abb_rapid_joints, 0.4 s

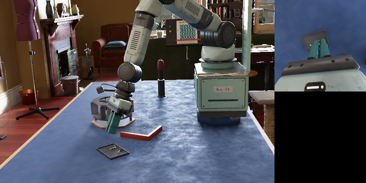R joints -43 53 -1 105 60 -4 129, 427 332 79, 34 22 -91, 53 -85 0, 11. Camera 162 1527 528, 13 -96 -25, -99 -12 -5
MoveAbsJ [-43.0,53.2,-1.5,105.0,60.4,-3.5,129.0], vmax, fine, tool0;
g_MoveTo 10.7;

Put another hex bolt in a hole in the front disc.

MoveAbsJ [-14.9,52.2,27.8,125.4,25.3,-40.2,144.5], vmax, fine, tool0;
g_MoveTo 0.0;
